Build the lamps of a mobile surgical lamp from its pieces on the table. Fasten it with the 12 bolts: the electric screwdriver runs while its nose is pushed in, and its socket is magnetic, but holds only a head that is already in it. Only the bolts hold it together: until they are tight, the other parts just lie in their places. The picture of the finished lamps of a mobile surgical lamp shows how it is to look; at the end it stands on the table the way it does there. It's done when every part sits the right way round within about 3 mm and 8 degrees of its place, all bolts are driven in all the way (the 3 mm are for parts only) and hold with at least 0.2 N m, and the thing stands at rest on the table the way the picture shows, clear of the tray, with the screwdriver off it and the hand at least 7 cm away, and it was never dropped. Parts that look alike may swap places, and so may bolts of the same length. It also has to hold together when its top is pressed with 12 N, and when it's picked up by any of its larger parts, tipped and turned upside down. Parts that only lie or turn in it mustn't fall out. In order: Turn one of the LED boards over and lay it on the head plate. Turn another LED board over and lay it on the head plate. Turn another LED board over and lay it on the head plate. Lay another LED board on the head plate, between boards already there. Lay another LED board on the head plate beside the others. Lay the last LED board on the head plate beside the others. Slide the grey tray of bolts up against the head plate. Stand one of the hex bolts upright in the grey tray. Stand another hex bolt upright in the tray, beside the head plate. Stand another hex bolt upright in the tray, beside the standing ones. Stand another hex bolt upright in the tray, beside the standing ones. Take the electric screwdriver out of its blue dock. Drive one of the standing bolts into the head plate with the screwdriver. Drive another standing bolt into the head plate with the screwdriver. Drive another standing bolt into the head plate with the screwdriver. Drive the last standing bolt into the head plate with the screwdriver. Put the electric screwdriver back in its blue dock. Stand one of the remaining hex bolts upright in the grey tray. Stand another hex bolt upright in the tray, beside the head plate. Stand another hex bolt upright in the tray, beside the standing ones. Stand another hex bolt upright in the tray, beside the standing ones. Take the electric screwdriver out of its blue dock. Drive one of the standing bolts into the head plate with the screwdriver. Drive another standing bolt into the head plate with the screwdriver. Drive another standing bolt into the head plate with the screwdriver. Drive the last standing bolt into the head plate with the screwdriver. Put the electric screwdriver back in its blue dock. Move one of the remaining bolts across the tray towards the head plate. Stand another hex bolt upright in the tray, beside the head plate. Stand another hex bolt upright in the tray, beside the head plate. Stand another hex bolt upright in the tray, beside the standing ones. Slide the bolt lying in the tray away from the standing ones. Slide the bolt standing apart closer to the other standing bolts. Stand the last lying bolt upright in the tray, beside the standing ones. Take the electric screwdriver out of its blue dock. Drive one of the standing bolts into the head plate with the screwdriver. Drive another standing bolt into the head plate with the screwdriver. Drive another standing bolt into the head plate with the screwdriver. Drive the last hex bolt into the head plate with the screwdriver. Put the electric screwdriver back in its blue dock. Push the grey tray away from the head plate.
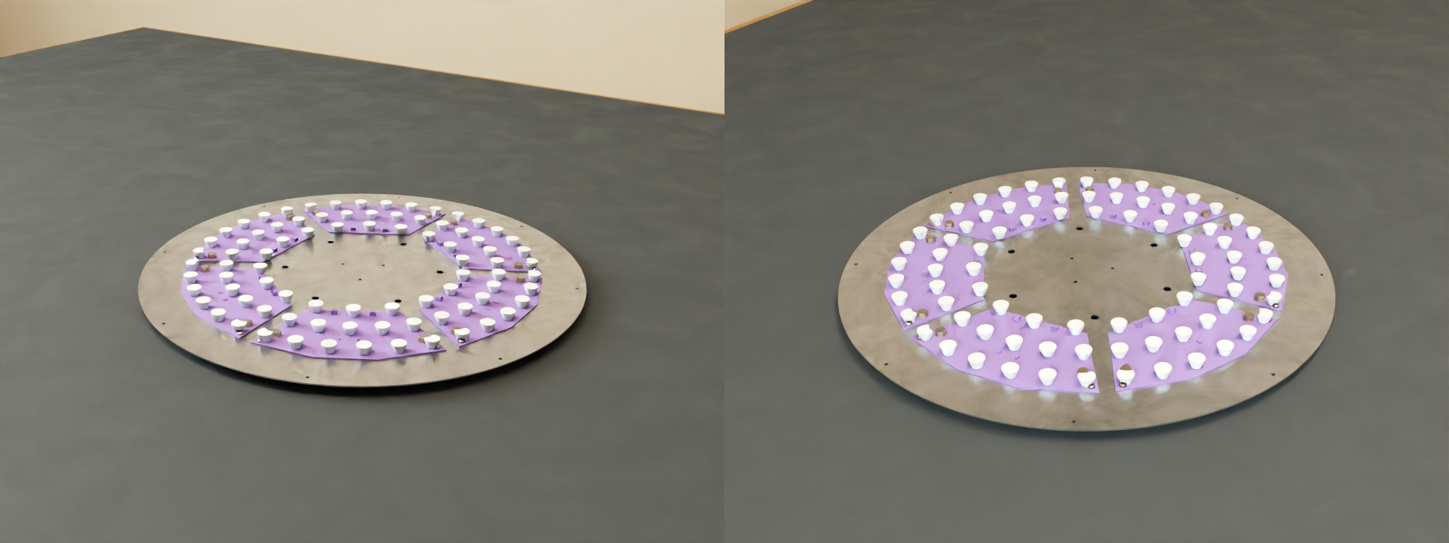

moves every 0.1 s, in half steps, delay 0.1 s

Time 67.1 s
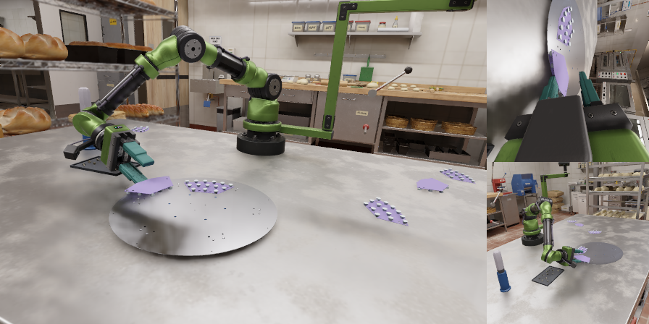C518 R448556398576537446531407479044e463485447

R500500500500500500497
hold
R500500500500500500497
hold
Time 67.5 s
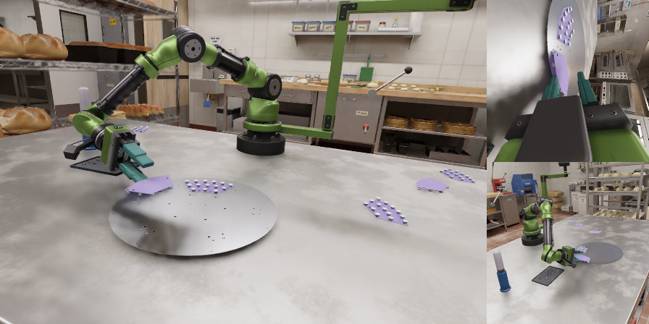C518 R448556398576537446531407479038e463485447

R500500500500500500497
hold
R500500500500500500497
hold
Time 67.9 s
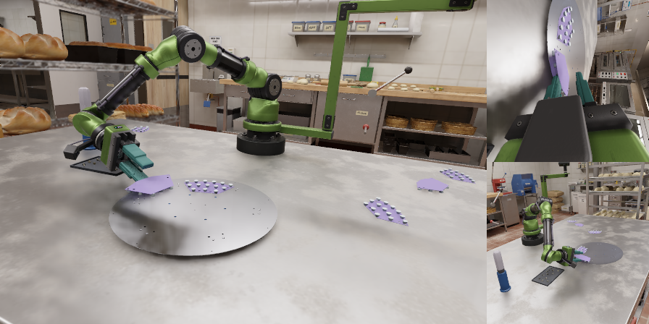C518 R448556398576537446531407479032e463485447

R500500500500500500497
hold
R500500500500500500497
hold
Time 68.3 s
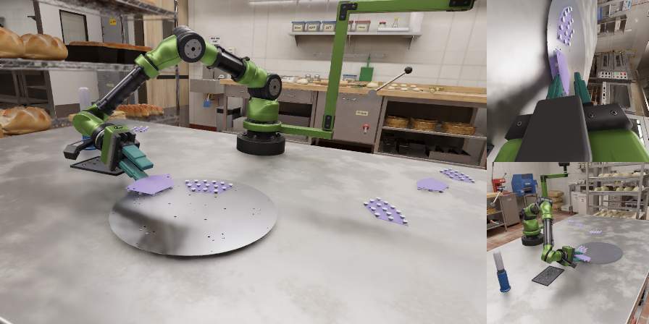C518 R448556398576537446531407479026e463485447

R500500500500500500497
hold
R500500500500500500497
hold
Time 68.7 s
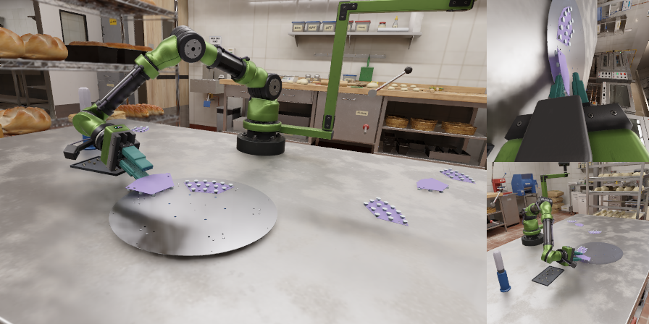C518 R448556398576537446531407479020e463485447

R500500500500500500497
hold
R500500500500500500497
hold
